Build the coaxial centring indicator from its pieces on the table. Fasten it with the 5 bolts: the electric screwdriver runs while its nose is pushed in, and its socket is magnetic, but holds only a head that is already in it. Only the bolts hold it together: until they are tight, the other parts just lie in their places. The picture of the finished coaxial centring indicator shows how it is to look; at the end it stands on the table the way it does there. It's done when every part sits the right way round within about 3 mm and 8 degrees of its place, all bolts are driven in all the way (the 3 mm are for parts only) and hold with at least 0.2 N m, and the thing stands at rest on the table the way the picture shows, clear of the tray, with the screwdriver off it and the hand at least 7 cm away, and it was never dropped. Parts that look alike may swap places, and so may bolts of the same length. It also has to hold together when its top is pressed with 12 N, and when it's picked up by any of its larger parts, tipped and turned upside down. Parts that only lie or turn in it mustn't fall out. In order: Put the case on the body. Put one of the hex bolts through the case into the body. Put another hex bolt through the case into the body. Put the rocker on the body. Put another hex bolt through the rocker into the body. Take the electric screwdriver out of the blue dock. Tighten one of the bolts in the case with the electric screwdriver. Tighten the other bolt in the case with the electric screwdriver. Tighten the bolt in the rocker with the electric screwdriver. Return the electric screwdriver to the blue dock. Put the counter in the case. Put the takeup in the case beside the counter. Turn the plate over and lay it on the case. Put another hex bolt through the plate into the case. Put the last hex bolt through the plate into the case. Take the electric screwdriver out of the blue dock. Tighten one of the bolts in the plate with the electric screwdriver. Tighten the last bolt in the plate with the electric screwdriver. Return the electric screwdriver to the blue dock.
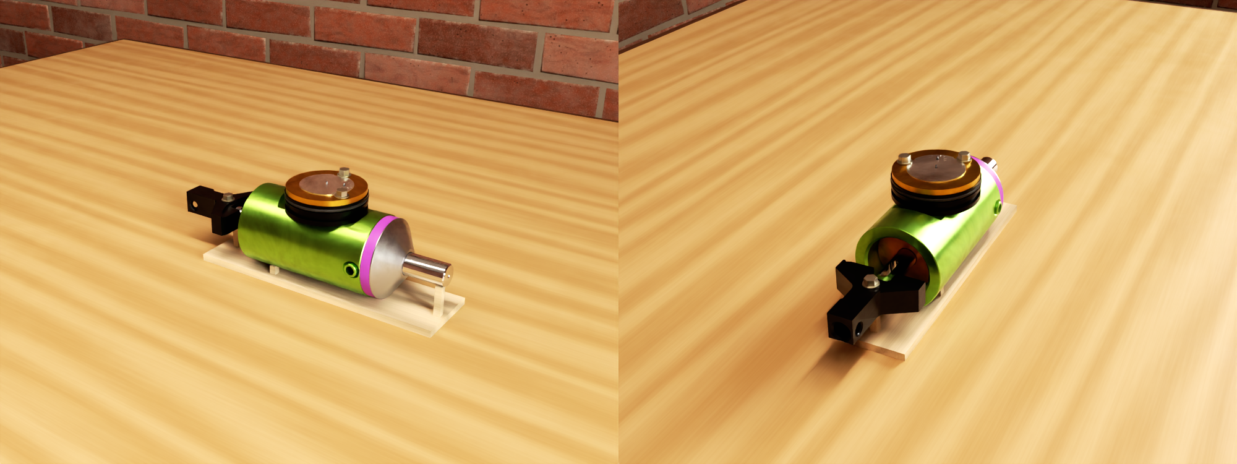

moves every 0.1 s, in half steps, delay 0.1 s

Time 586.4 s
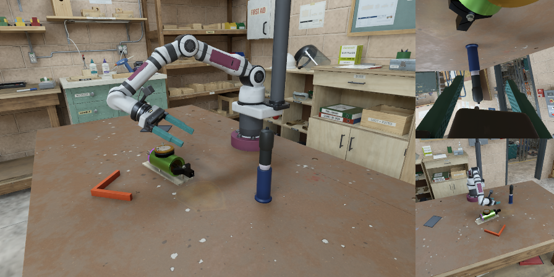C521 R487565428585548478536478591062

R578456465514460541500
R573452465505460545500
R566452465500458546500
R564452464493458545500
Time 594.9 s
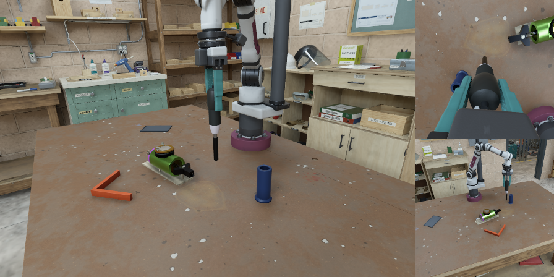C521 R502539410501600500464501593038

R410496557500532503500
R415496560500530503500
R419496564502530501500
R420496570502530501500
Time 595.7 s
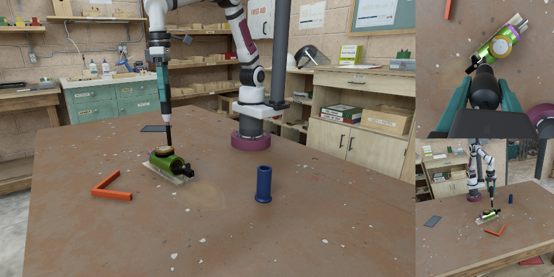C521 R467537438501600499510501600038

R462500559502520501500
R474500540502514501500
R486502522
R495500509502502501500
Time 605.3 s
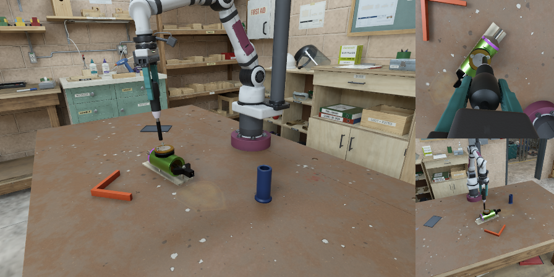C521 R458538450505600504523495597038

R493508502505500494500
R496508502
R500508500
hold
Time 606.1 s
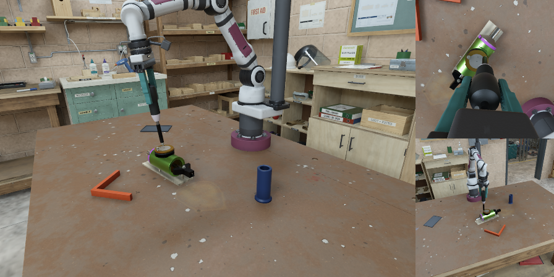C521 R456541450510599507523491597038

hold
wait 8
R500500500
hold
R500500500
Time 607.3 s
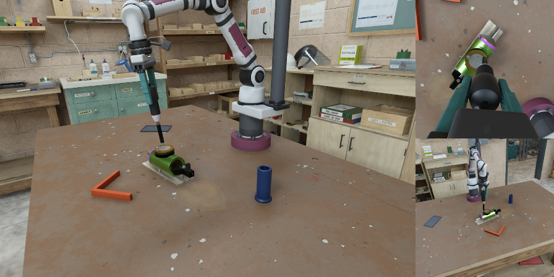C521 R456541450510599507523491597038

R500502500
R500504500
R500504500
R502504501
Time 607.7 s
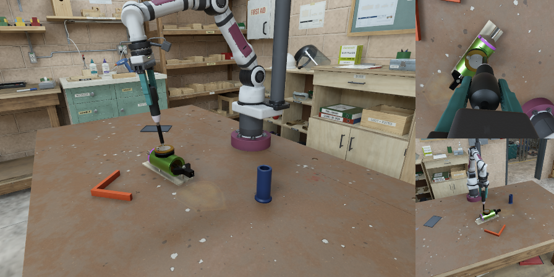C521 R456542450510599507523491597038

R500502500500498500500
R500502500
hold
hold
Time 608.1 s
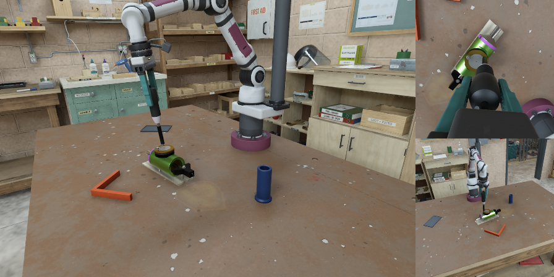C521 R457543450510599507522491597038

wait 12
R500500500
R500498500
R503496502499500504500
R508496506497500508500
R513496510494500508500
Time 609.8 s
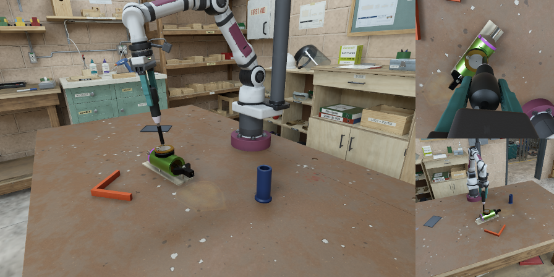C521 R457543451509599507523492597038

R514496511493500509500
R514496508493500509500
R509498507495500506500
R505498504
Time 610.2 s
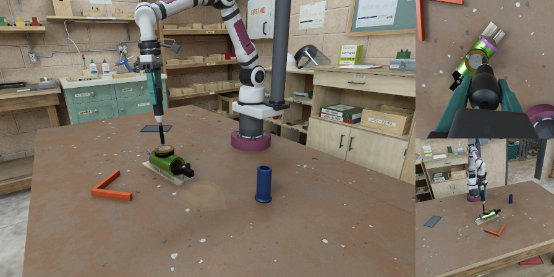C521 R460542453502600501523499597038

hold
hold
hold
hold
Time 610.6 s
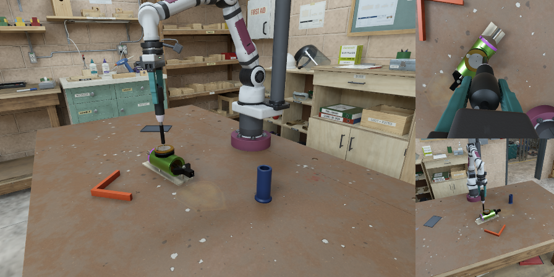C521 R460542453501600500523500597038

hold
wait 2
R500500500
R500506500
R500510500
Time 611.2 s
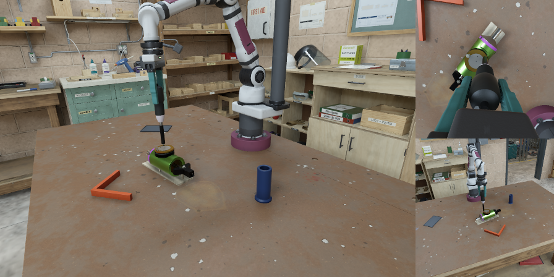C521 R460542453501600500523500597038

R500512500
R500510500
hold
R500508500
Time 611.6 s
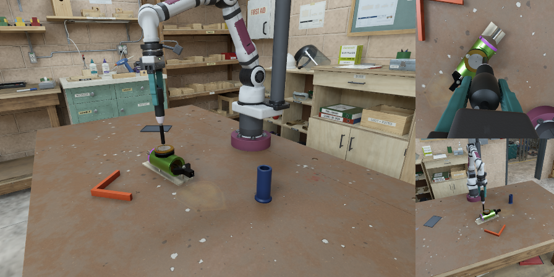C521 R460543453501600500523500597038

hold
R502510501
hold
hold
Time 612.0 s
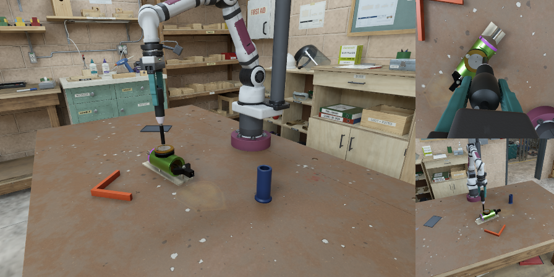C521 R460544453501600500523500597038

R500510500
hold
R500510500
hold
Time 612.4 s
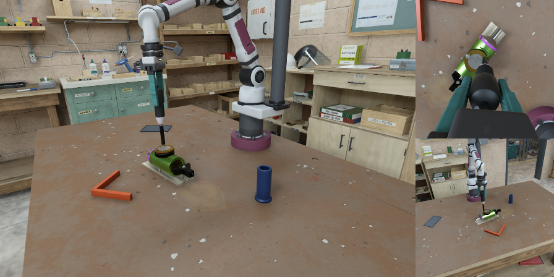C521 R460544453501600500523500597038

R500510500
hold
hold
R502510501
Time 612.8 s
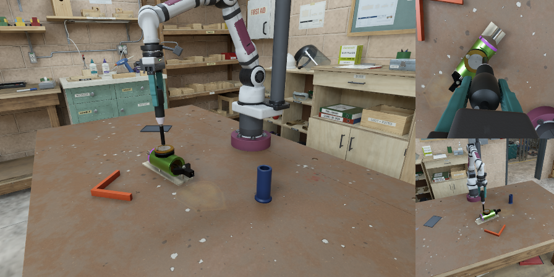C521 R460544453501600500523499597038

hold
R500510500
hold
R500510500
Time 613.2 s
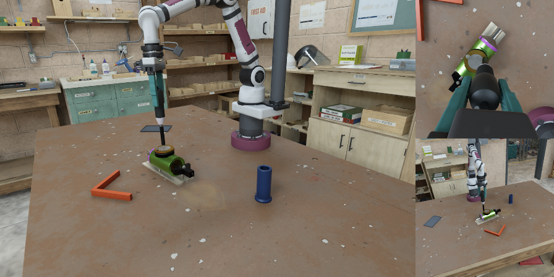C521 R460544453501600500523500597038

hold
hold
R500510500
hold
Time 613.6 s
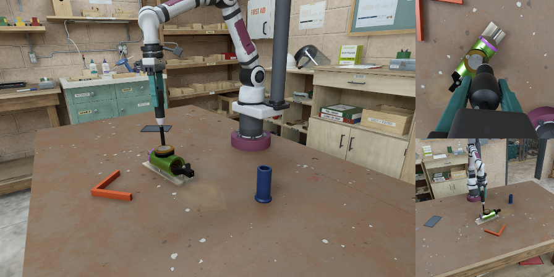C521 R460545453501600500523500597038

hold
R502510501
hold
R500510500
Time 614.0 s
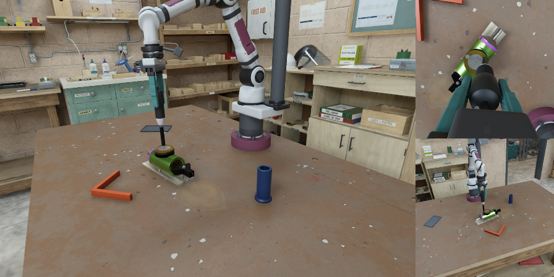C521 R460545453501600500523500597038

R500510500500502500500
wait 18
R500508500
hold
hold
hold
hold
hold
hold
hold
hold
hold
hold
R500506500
R500498500
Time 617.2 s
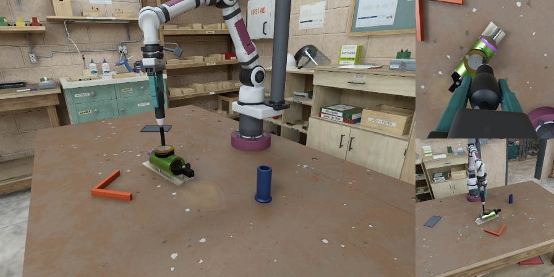C521 R460545453501600500523500597038

R500488500
R502476501
R499466494499498502500
R490468480499494502500
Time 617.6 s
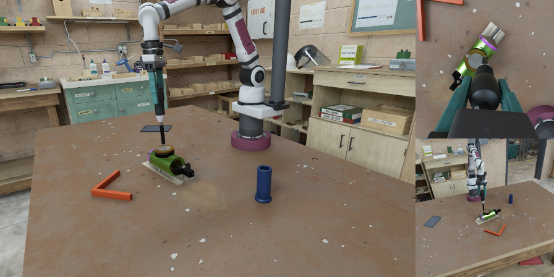C521 R460540453501600500522500597038

R483478469502490501500
R482488465500488500500
R485494470499490502500
hold
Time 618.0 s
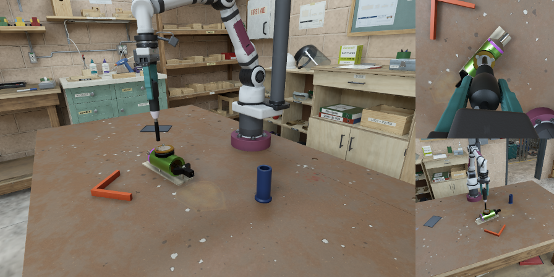C521 R457537447501600500516500599038

hold
hold
hold
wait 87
R502498497499500502500
